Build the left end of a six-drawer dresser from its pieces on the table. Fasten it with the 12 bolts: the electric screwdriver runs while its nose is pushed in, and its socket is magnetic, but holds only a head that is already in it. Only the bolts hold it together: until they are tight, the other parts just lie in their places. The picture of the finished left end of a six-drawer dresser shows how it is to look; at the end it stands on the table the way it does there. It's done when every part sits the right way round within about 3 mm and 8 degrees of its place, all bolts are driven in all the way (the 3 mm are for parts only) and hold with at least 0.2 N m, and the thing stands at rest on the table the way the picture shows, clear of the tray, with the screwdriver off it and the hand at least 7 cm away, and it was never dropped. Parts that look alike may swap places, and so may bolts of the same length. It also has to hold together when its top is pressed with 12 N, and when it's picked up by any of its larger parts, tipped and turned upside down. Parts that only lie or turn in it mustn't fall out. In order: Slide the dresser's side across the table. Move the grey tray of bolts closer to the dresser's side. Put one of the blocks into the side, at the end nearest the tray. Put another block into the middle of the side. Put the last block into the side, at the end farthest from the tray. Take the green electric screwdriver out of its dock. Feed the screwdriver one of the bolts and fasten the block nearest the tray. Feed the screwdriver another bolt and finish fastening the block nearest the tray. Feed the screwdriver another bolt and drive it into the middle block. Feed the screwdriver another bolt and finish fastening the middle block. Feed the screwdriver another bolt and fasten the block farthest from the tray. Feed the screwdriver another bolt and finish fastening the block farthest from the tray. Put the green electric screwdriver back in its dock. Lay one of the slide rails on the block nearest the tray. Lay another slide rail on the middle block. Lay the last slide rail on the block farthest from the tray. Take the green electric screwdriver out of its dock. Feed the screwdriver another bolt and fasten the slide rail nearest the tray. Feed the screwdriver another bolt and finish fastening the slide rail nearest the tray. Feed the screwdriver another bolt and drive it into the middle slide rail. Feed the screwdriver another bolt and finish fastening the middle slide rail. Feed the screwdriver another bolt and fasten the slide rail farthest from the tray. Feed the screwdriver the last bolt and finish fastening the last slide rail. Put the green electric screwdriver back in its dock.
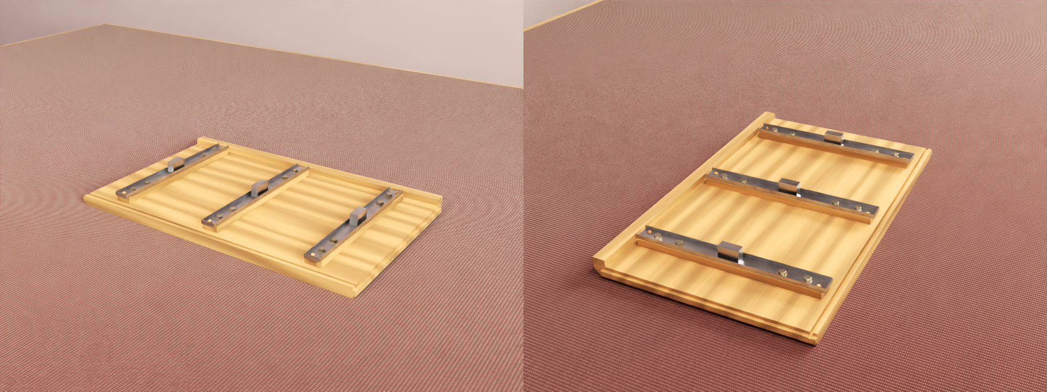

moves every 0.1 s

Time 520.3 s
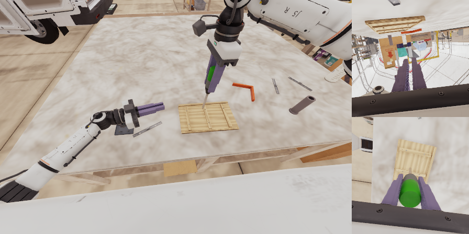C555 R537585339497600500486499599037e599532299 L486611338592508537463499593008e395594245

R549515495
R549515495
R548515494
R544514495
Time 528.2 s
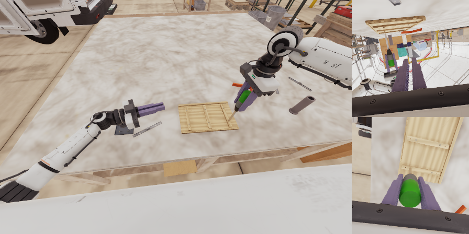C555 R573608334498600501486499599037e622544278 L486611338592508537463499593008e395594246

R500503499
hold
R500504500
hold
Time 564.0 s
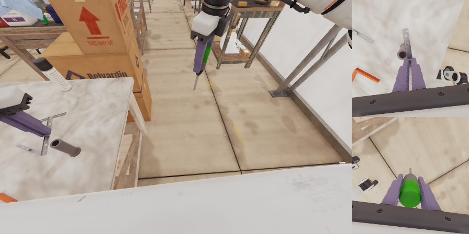C556 R523570351497599515557489582037e587519300 L384597295501600500592500540007e363537222

B537500500
B529500500
B521500500
B512500500
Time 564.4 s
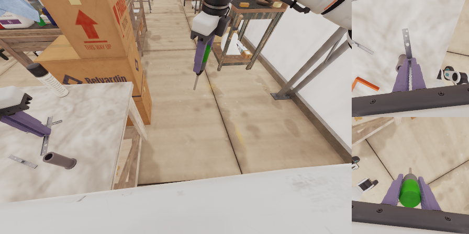C556 R523570351497599515557489582037e587519301 L384597295501600500592500540007e363537223

hold
R498498499 L499499498 B500500505
R494498500500499500500 L497500494501499500500 B500500513
R488499502500497500500 L493501490501497499500 B500500522
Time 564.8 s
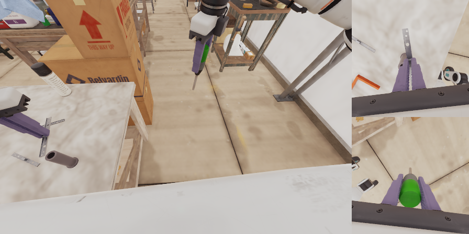C555 R522570351496599515556489582037e586520302 L383597293500600501591499541007e363537224

R484499502500496500500 L491500487500497499500 B500500530
R483498501501497500500 L490499485500497500500 B501500537
R483498500501497500500 L491500485500496500500e500503485 B501500543
R485499501500497500500e486497502 L492501487499497500500 B500500550
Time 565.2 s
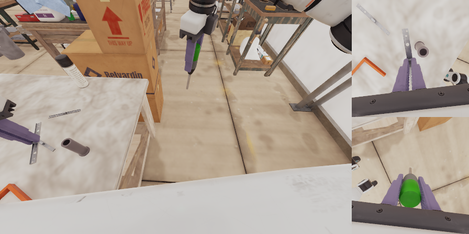C555 R514569352496599515551489585037e582518303 L379596287501600501589499546007e363536218

R485499501500497500500 L492500487499497500500 B500500557
R485498500501497500500 L492499487500497500500 B500500562
R487499500501497500500 L494500488500497500500 B500500567
R489499500500498500500 L495500489 B500500571
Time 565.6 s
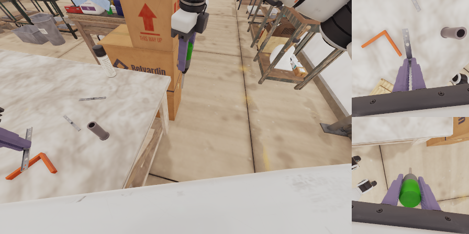C555 R508569352495599515547489587037e577517303 L376596282501600500587499550007e363536213

R490499500500498500500 L495500490500498500500 B500500575
R491499500500498500500 L496500492500498500500 B500500577
R493499500 L497500494 B500500579
R496499499501499500500 L498500496500499500500 B500500580
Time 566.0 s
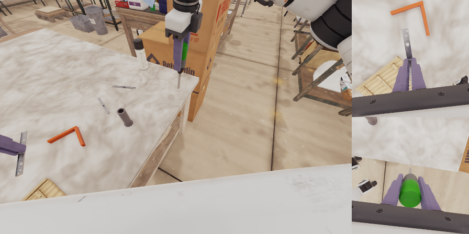C555 R505569352495599515545489588037e573517304 L375596279501600501586499551007e364535210

R498499499 L498500497 B500500580
R499498500 L499499498 B500500579
R500498500 B500500578
R502498500 L501500502 B500500575
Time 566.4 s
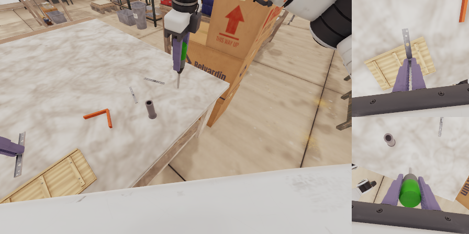C555 R504569352495599515545489589037e573517304 L374596278501600501585499552007e364535209

R504499499 L502500503 B500500572
R506499499500501501500 L503500505499501500500 B500500568
R507499500500502501500 L504499506500502500500 B500500564
R509499500500502500500 L505499508500502500500 B500500559
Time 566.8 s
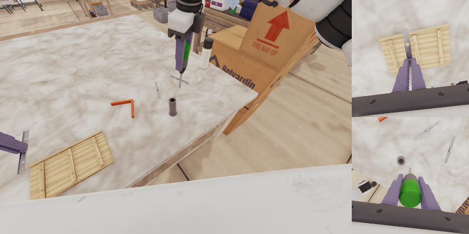C555 R507569352495599515547489588037e575517304 L376596281501600501586499550007e364536210

R511499499500502500500 L505500509500502501500 B500500553
R512499499500502500500 L505500510500502501500 B500500546
R513499499500503500500 L507499512500503500500 B500500539
R515498499500503500500 L508500513500503500500 B500500531
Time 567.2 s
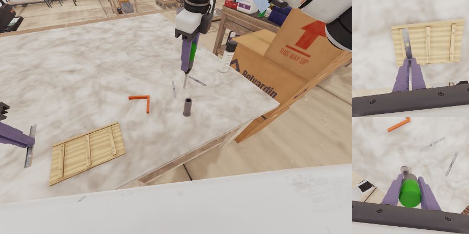C555 R513569352496599516550489586037e578518304 L378596286501600500588499547007e363536214

R516498499500503500500 L508500513500503500500 B500500524
R517499498499503500500 L509499514500504500500 B500500516
R516499498499503500500 L509500514500504500500 B500500508
R516499498500504500500 L509500514500503500500
